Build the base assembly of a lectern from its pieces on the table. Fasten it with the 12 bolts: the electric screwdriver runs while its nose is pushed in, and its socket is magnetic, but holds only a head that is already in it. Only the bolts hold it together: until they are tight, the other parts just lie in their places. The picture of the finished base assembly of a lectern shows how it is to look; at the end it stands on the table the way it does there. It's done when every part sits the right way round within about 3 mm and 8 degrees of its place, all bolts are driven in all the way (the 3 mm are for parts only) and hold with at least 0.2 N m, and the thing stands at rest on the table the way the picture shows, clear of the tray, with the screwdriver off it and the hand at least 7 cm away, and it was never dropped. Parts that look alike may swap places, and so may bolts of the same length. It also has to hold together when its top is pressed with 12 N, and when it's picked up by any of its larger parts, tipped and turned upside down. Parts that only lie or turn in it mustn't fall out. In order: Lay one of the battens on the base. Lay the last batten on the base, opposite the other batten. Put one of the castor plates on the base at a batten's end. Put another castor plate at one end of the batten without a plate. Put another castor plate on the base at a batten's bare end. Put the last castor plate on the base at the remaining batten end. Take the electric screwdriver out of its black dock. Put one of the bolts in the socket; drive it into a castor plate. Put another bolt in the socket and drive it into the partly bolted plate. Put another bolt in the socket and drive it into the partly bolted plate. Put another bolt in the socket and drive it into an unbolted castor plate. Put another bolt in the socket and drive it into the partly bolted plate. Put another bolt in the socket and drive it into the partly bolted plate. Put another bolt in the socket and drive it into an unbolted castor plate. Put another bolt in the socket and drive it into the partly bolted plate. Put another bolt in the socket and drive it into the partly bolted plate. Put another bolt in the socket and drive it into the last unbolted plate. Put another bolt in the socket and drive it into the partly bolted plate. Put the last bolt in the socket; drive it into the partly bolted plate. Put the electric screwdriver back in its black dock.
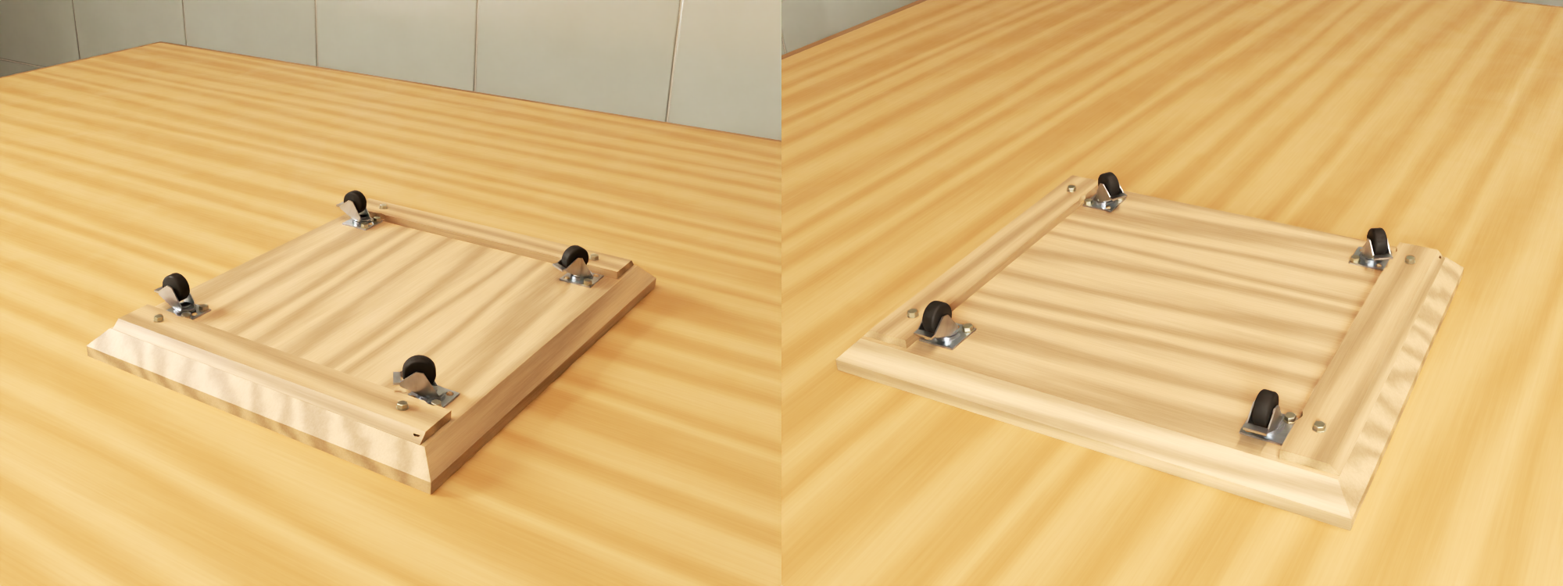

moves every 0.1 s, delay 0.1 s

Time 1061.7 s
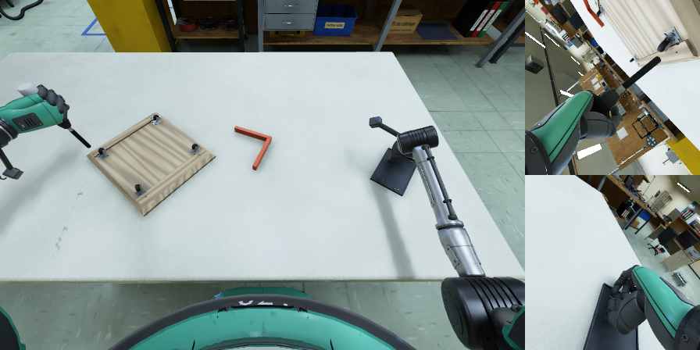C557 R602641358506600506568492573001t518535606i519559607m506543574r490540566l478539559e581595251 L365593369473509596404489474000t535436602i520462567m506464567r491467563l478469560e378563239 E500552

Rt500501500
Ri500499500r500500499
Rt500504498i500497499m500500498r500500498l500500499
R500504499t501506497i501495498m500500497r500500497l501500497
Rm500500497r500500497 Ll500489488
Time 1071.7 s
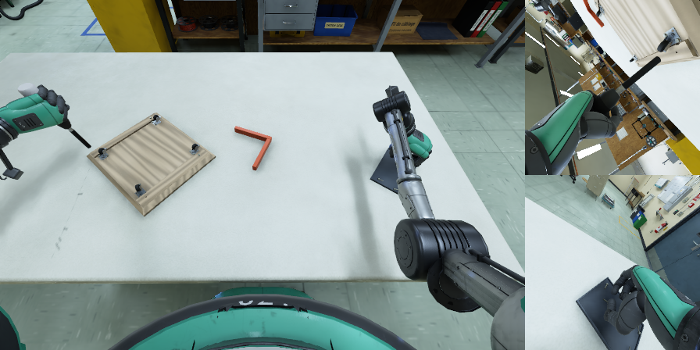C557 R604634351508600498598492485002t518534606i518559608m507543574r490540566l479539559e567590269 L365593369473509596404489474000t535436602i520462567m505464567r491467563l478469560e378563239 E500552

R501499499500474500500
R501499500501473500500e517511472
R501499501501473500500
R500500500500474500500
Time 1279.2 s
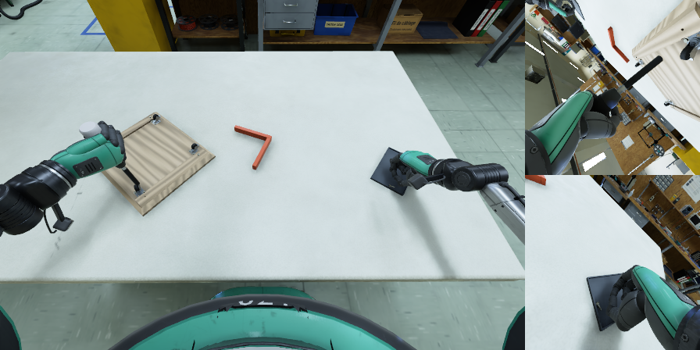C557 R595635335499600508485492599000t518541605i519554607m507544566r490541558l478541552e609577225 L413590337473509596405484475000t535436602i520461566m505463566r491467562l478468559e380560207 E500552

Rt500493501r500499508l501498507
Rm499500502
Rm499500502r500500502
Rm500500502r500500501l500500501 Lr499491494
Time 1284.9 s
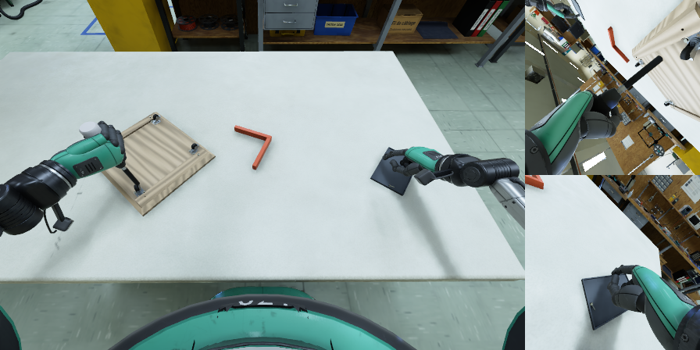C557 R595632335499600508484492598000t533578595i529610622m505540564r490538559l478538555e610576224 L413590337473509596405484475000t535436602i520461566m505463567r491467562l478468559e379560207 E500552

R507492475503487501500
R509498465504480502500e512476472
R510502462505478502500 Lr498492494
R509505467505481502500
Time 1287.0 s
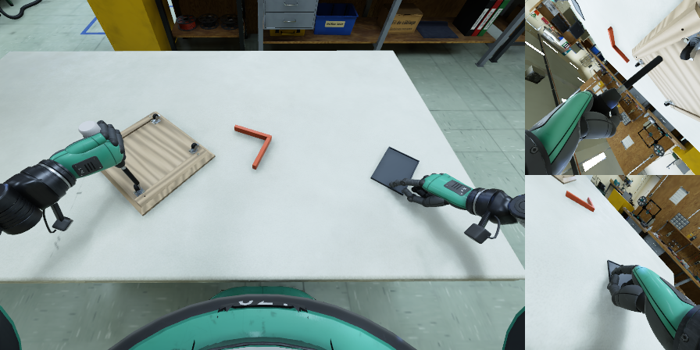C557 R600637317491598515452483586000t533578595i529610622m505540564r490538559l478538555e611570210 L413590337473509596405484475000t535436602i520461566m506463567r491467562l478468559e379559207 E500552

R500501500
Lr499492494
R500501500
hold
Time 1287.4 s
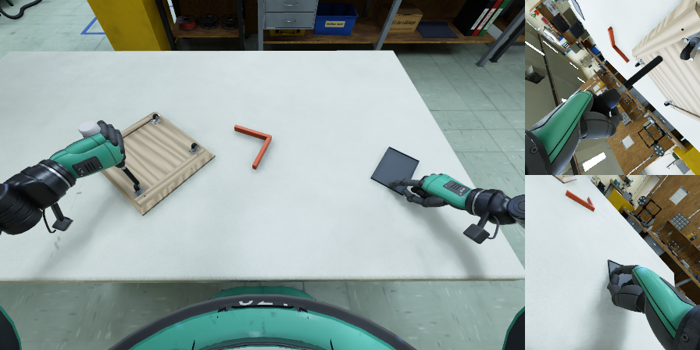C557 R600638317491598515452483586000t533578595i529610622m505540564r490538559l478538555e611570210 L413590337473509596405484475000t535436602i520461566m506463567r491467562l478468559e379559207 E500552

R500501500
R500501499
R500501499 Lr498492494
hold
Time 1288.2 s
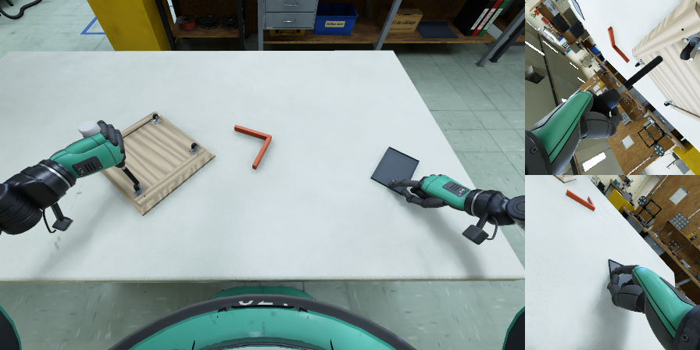C557 R600638317491598515452482586000t533578595i529610621m505540564r490538559l478538555e611571210 L413590337473509596405484475000t535436602i520461566m506463567r490467562l478468559e379559207 E500552

hold
hold
R500501500 Lr499492493
hold
R501501500
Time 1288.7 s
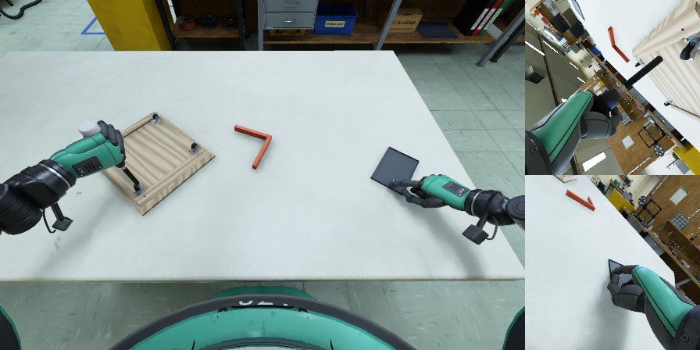C557 R600639317491598515452482586000t533578595i529610621m505540564r490538559l478538555e611571211 L413590337473509596405484475000t535436602i520461566m505463567r490467562l478468559e379559207 E500552

R501501500 Lr500491494
R501501502
R501501503 Lm500492494
R501501504i500499500
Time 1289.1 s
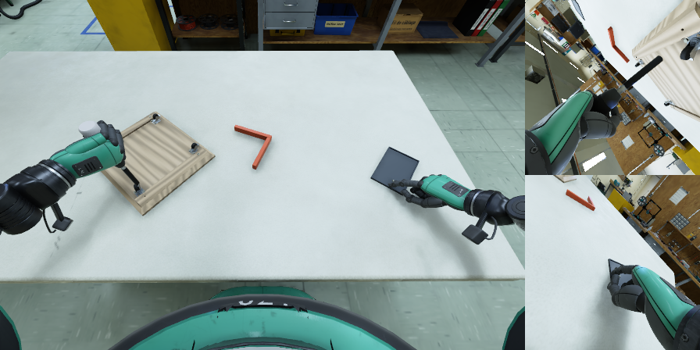C557 R600639317491598515452482586000t533578595i529610621m505540564r490538559l478538555e611571211 L413590337473509596405484475000t535436602i520461566m505463567r491466562l478468559e379559207 E500552

R501500504
R501500504
R501500503
R501500503
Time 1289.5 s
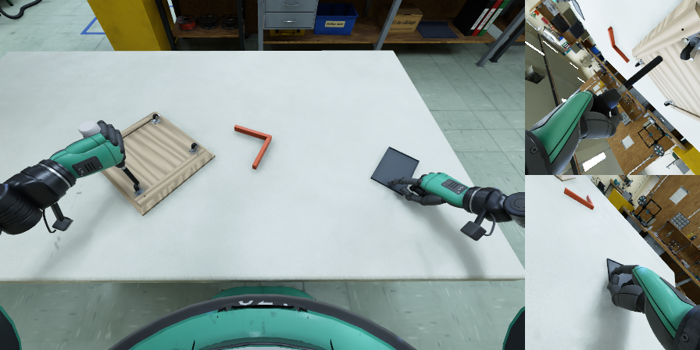C557 R601639319491598515452483586000t533578595i529609621m505540564r490538559l478538555e611572213 L413590337473509596405484475000t535436602i520461566m505463567r491466562l478468559e379559207 E500552

R501500504 Lr499492493
R501501504
R501501503
Li501493490r498492494
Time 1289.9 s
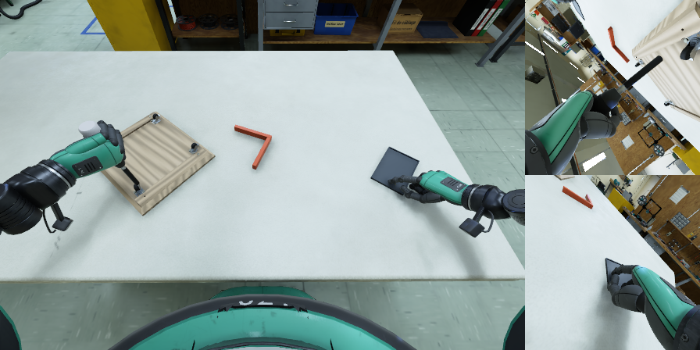C557 R601640320491598515452483586000t533578595i529609621m505540564r490538559l478538555e611572215 L413590337473509596405484475000t535436602i520461566m505463566r491467562l478468559e379559207 E500552

hold
Ri500501500
hold
Re486516498
hold
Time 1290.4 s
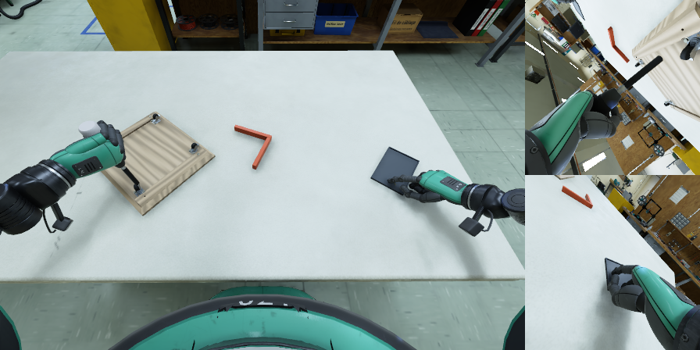C557 R601640321491598515452482586000t533578595i529611621m505540564r490538559l478538555e609575214 L413590337473509596405484475000t535436602i520461566m505463566r490467562l478468559e379559207 E500552

R499488500
R500472499i500499500
R500474499 Lr499491494
R500488499
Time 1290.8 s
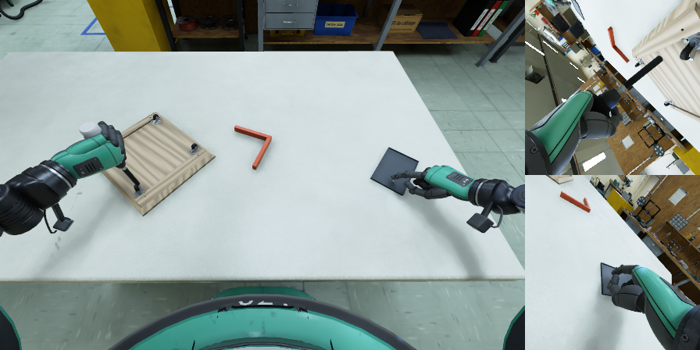C557 R601632321492598515452482586000t533578595i529610621m505540564r490538559l478538555e610573212 L413590337473509596405484475000t535436602i520461566m505463566r490467562l478468559e380560207 E500552

R500498500 Lm500492495
hold
hold
Li500492490r500492494
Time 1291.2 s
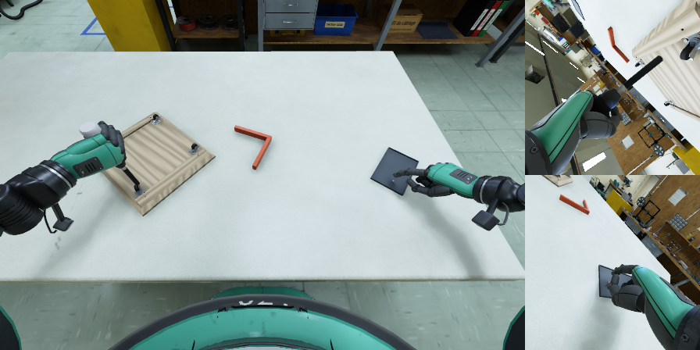C557 R601631321491598515452483586000t533578595i529610621m505540564r490538559l478538555e610573213 L413590337473509596405484475000t535436602i520461566m506463567r491467562l478468559e380560207 E500552

hold
Rt500490511i497500501m500500501
Rt496467526i492498502m501501504r500500501
Rt489432530i490497502m501502507r500500502l501500502
Rt487430520i491496502m501501506r500501505
Rt486441503i494497501m500502505l501501504 Lr499492493
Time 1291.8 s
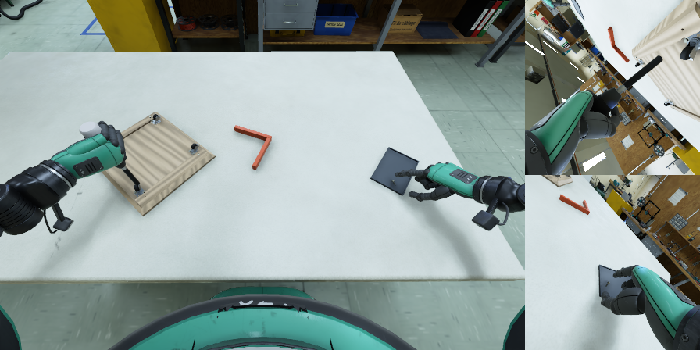C557 R601631321491598515452483586040t524519627i519608623m506542570r490538561l479538556e610573213 L413590337473509596405484475000t535436602i520461566m506463567r491467562l478468559e379560207 E500552

Rm500502504
Ri498499500r500500502
Rr500501501
Rr500501501l500500501
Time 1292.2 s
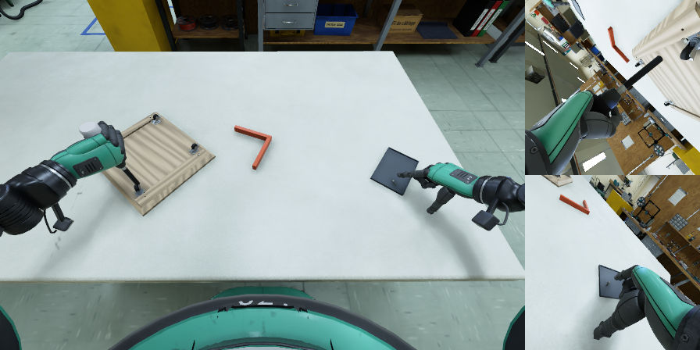C557 R601631321491598515452483586070t515489623i515604624m506544574r490539565l479539559e610573213 L413590337473509596405484475000t535436602i520461566m506463567r491467562l478468559e379560207 E500552

Rr500501501 Lr498492494
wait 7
R500496501500499500500t500510502i500495501 Lr499491494
R500490505t500515501i500489501
R499489515499498499500t500515498i500489500
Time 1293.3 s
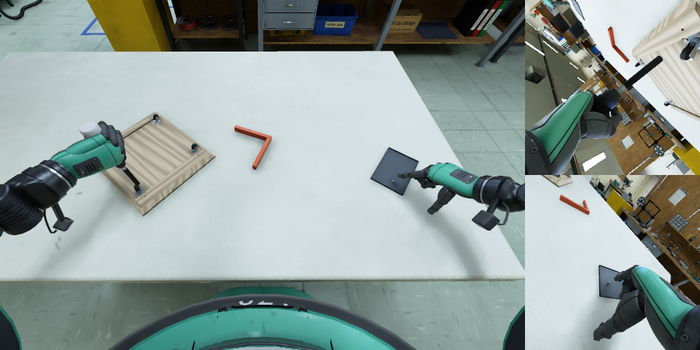C557 R601630321491598515451483585063t515493624i515599626m506544574r490540566l479539560e611573213 L413590337473509596405484475000t535436602i520461566m506463567r490467562l478468559e379560207 E500552

R497495530497495498500t500511494
R498500541496493497500t500510487i500493490
R500500545496493497500t500511485i500489483
R501500544497493497500t501510488i501489484 Lr500492493
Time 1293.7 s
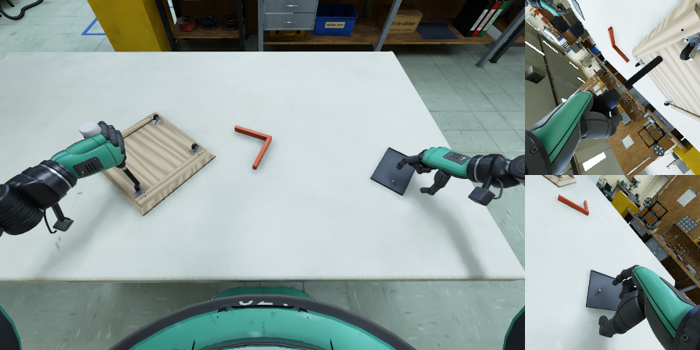C557 R600629335494599510444488582038t516511615i515585621m506544574r490540566l479539560e613572232 L413590337473509596405484475000t535436602i520461566m506463567r490467562l478468559e379560207 E500552

R500501543497492497500t501512494i501490491
R498502544497492497500t501510498i501490497 L500499499
R497502545497493496500t501511499i501490499
R497501541497494496500i502488500
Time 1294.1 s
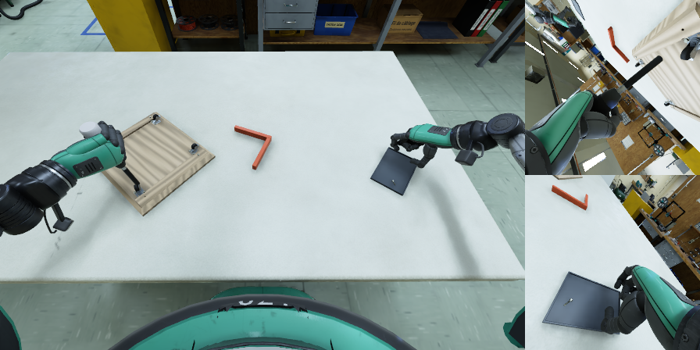C557 R601630353497600504435495576018t517524607i517571608m506544574r490540566l479539560e605574257 L413590337473509596405484475000t535436602i520461566m506463567r491467562l478468559e379560207 E500552

R497500532498495497500i501490500
R498500520499497498500t500502500i500495500
R499500508t500505500i500497500 Li500493490r499491494
Rt500500499i501494498m500500499l500500499
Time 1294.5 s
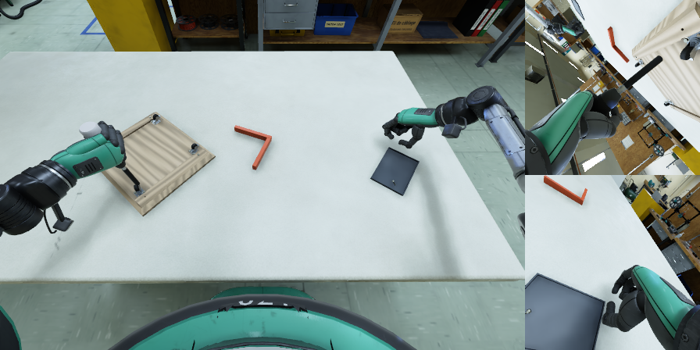C557 R600630365500600500430500571007t517530606i518561608m506544574r490540566l479539560e599571270 L413590337473509596405484475000t535436602i520461566m506463567r491467562l478468559e380560207 E500552

Rt501509495i503486493m500500497r500500498l501500498
R501499500500500500500t502517490i504481487r500500497l501500497 Lm499492494r498492494
Rt502514493i502489493m500500497r500500497
Rt500497502i498510505m500500502r500500502l500500501
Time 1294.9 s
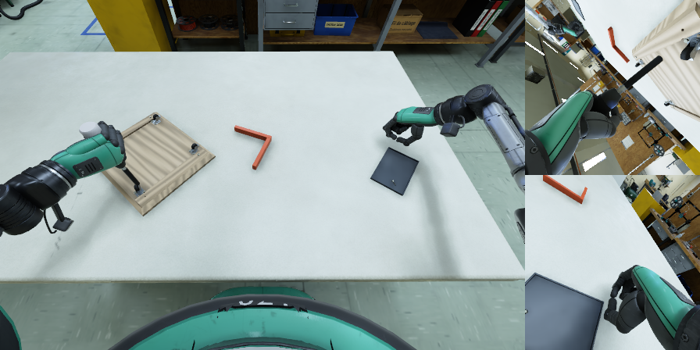C557 R600630365500600500430500571000t518539602i520550603m506544572r490540563l479539557e599570271 L413590337473509596405484475000t535436602i520461566m505463567r491467562l478468559e379560207 E500552

Rt499496503r500500502
Rt499495504r500500502
Rm500500501r500500501l500500501
R500500500t500499501
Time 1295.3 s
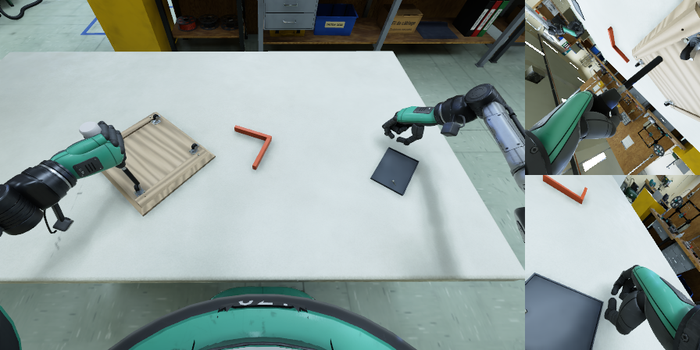C557 R600630365500600500430500571002t517535606i519560607m506544574r490540565l479539559e599570271 L413590337473509596405484475000t535436602i520461566m505463567r490467562l478468559e379560207 E500552

hold
Lm500492494
Lr500492494
hold
hold
hold
Lm500492495
hold
hold
hold
Lr499492493
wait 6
Li501493490
Lr498491494
hold
hold
hold
Ll501492488
R500500499500501500500
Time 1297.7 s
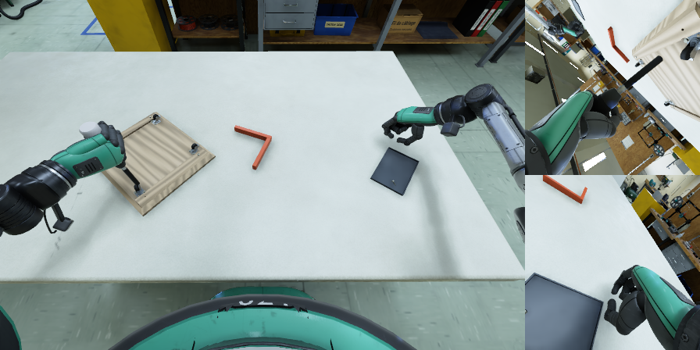C557 R600630365500600500430500571002t517534606i519560608m506543574r490540566l479539559e599570271 L413590337473509596405484475000t535436602i520461566m506463567r490467562l478468559e380560207 E500552

R499500495500506500500 Li500493490
R499500491501512500500
R499501487501518500500 Ll500492489
R499501485501523500500 Lr499492494
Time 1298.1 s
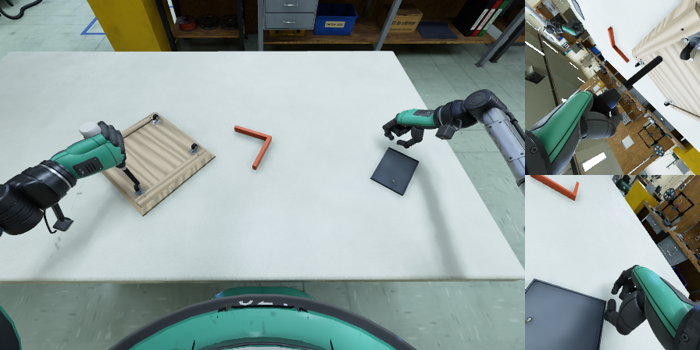C557 R599630362501600501443500582002t517534606i519560608m506543574r490540566l479539559e603574262 L413590337473509596405484475000t535436602i520461566m506463567r490467562l478468559e380560207 E500552

R498501484501525500500
R497501484501525500500
R497502483501524500500
R497502483501524500500
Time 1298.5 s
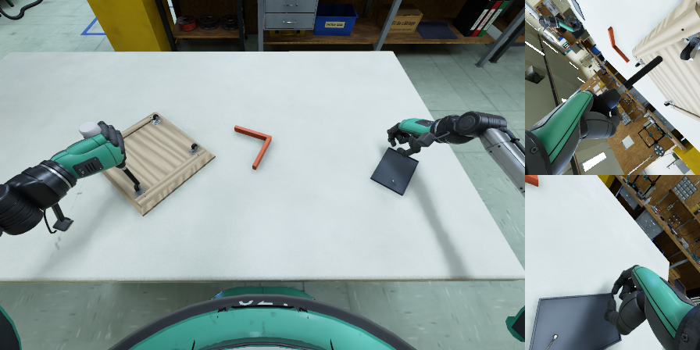C557 R598631355502600502476498597002t517534606i519560608m506543574r490540566l479539559e608575247 L413590337473509596405484475000t535436602i520461566m506463567r490467562l478468559e380560207 E500552

R497501483501525500500
R497500483501525500500
R497501483501525500500 Lr500491494
R497502483501525500500
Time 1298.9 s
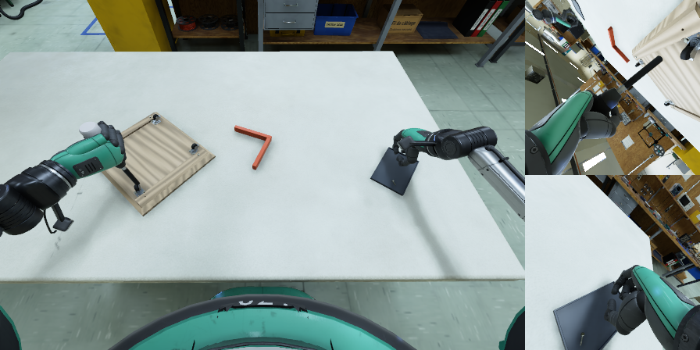C557 R597631348503600504513496599002t517534606i519560608m506543574r490540566l479539559e608578238 L413590337473509596405484475000t535436602i520461566m506463567r491467562l478468559e379560207 E500552

R497503483501525500500
R498502483501525500500 Lm500492494
R498502483501525500500
R498503483500525500500
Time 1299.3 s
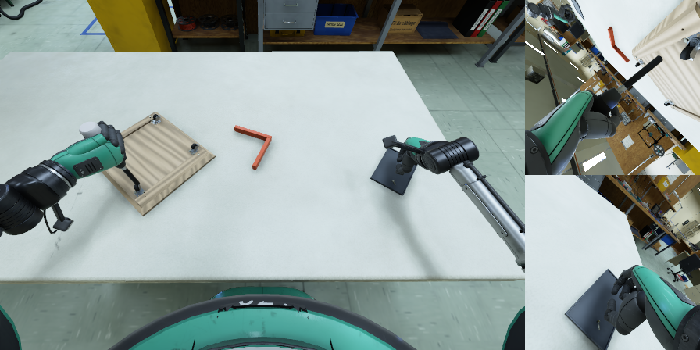C557 R596632341504600505548493587002t517534606i519560608m506543574r490540566l479539559e601585232 L413590337473509596405484475000t535436602i520461566m506463566r491467562l478468559e380560207 E500552

R498503483500525499500
R498503483500525499500 Lr498492493
R497504484500525500500
R497504485500524500500
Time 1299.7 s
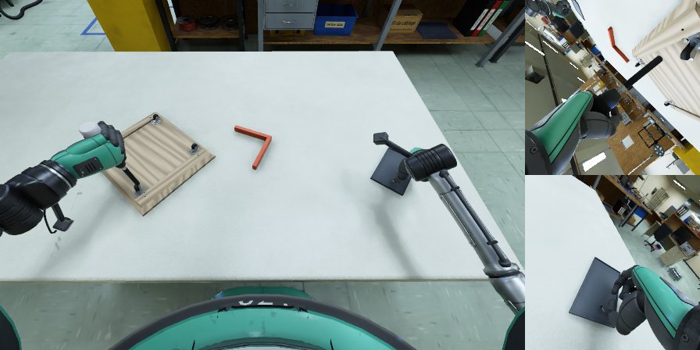C557 R596633333506600505577492564002t517534606i519560608m506543574r490540566l479539559e593592231 L413590337473509596405484475000t535436602i520461566m506463566r491467562l478468559e379560207 E500552

R497503488500519500500
R498502492499513500500 Lm499492495l500492490
R499501496 Lr499491494
R499501498499502500500
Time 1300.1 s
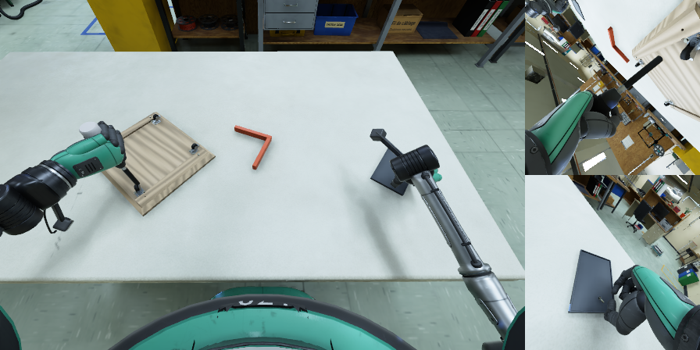C557 R595633330507600504588492547002t517534606i519560608m506543574r490540566l479539559e588595232 L413590337473509596405484475000t535436602i520461566m505463567r490467562l478468559e380560207 E500552

hold
R500500500
hold
R500500500
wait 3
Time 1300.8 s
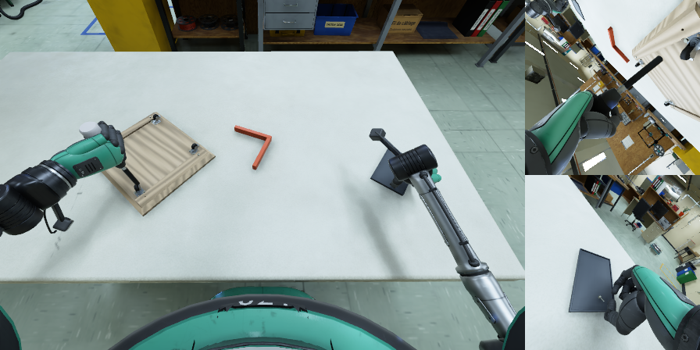C557 R595634329507600503588492546002t517534606i519560608m506543574r490540566l479539559e587595232 L413590337473509596405484475000t535436602i520461566m505463567r491467562l478468559e380560207 E500552

Ll501492489
hold
Lm500492495
hold
R500501500500500501500
R500503502499500502500 Li500493490
R500505503498500504500
R499507504497501505500
R498508504497501505500
